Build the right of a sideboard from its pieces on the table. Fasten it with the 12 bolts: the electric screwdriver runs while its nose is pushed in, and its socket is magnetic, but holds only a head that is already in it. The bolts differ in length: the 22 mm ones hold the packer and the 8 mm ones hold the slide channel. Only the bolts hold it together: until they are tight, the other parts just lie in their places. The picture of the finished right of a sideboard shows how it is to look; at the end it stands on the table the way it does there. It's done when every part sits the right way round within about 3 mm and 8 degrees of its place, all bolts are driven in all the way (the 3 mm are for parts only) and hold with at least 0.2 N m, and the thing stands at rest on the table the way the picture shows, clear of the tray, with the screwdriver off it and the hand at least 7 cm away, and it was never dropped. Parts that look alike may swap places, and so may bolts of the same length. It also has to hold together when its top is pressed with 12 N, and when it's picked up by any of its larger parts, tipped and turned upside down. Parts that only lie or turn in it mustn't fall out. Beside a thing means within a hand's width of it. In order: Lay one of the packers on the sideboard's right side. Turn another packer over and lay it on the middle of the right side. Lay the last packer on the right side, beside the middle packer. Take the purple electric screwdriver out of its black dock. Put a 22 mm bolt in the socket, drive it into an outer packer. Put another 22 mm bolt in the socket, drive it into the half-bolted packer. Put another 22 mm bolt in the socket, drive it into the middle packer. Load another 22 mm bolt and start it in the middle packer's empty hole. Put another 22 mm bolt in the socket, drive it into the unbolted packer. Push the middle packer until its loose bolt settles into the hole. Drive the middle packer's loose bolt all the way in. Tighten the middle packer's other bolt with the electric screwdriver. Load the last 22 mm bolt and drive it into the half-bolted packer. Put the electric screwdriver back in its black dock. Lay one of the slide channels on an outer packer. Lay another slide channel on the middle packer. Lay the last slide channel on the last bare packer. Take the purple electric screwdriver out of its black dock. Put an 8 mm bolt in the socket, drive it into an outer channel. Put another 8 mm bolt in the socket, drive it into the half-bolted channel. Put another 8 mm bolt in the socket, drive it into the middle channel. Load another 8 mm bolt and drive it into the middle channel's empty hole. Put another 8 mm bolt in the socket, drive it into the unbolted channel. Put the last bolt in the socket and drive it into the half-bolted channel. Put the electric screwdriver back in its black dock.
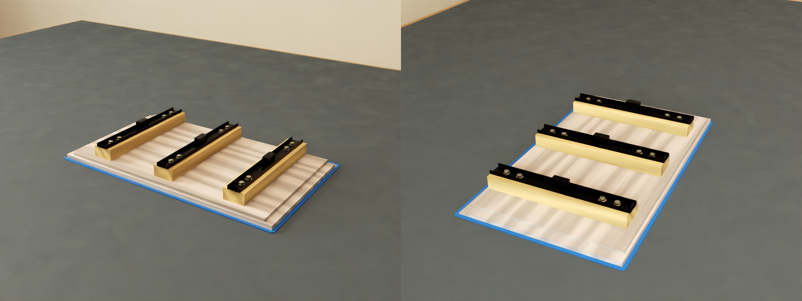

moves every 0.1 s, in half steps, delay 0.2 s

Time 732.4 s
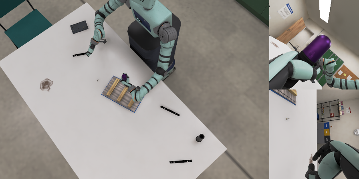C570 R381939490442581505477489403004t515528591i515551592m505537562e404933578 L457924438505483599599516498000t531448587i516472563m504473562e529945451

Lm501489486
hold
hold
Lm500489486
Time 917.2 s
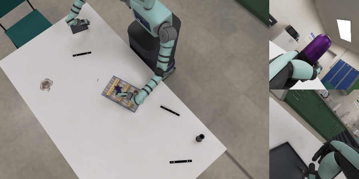C570 R365969577507600503588492548001t515529591i515550592m505537562e387887602 L440929415455484588587515547000t531448587i516472562m504473561e526942447

hold
Lm500490486
hold
Lm501490486
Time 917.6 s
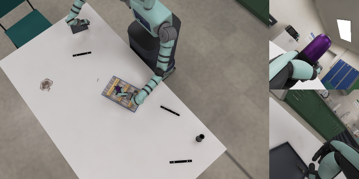C570 R365969577507600503588492548001t514529591i515550592m505537562e387887602 L440929415455484588587515547000t531448587i516472562m504473561e526942447

hold
hold
hold
hold
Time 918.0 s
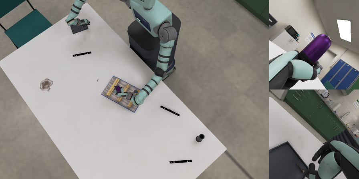C570 R365969577507600503588492548001t514529591i515550592m505537562e387887602 L440929415455484588587515547000t531448587i516472562m505473561e526941447

Li502490479
hold
hold
hold
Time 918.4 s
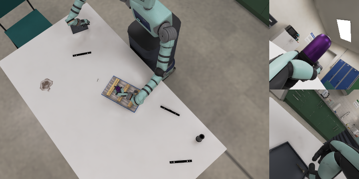C570 R365969577507600503588492548001t514529591i515550592m505537562e387887602 L440929415455484588587515547000t531448587i517472562m505473561e526941447

hold
hold
hold
Li501490479
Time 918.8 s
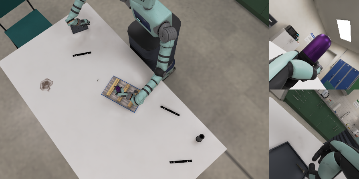C570 R365969577507600503588492548001t514529591i515550592m505537562e387887602 L440929415455484588587515547000t531448587i517472562m505473561e526941447

hold
hold
hold
Lm499490486
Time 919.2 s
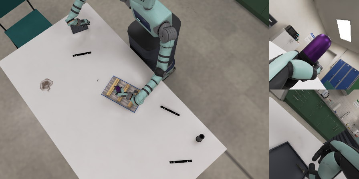C570 R365969577507600503588492548001t514529591i515550592m505537562e387887602 L440929415455484588587515547000t531448587i516472562m505473561e526941447

hold
hold
hold
hold
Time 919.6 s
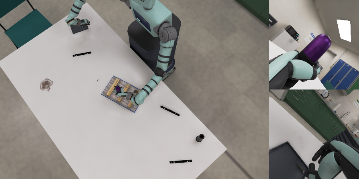C570 R365969577507600503588492548001t514529591i515550592m505537562e387887602 L440929415455484588587515547000t531448587i516472562m504473561e526941447

hold
Li500490480
Lm500490486
hold
